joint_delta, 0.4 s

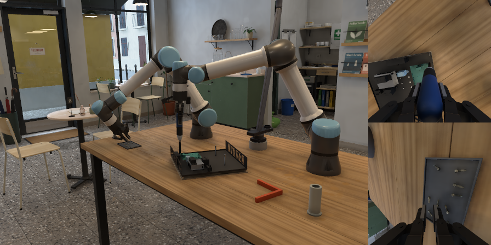R joints -29 31 97 94 109 -116, 513 -605 48, -61 -3 -79, 79 3 -62, 12. L joints 48 27 76 105 91 10, 423 -175 213, 3 -2 -100, -61 -79 0, 32. Camera 1423 1109 567, -61 -76 -22, -78 63 -3

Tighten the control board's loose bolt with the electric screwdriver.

R498502499500497505500 L500498503502499499468
